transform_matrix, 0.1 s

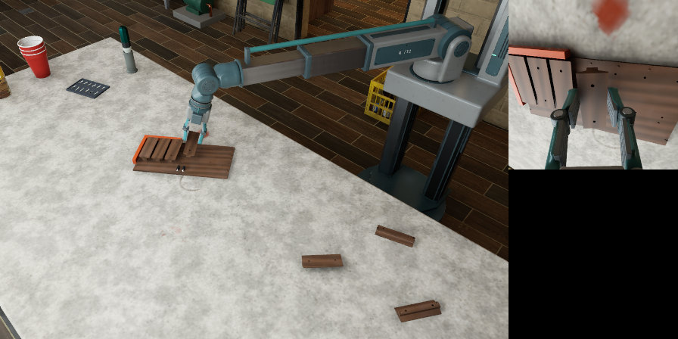R 822 -430 66, 16 -20 -97, -62 74 -26, 36. Base. Camera 1471 478 936, -53 -51 -68, -69 72 0
matrix: -0.765 -0.622 0.163 0.822 -0.644 0.738 -0.202 -0.430 0.005 -0.260 -0.966 0.066; gripper: 0.036
base: 0.000 0.000 0.000

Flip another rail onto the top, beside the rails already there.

matrix: -0.784 -0.582 0.214 0.832 -0.611 0.784 -0.108 -0.444 -0.105 -0.215 -0.971 0.048; gripper: 0.025
base: 0.000 0.000 -0.001
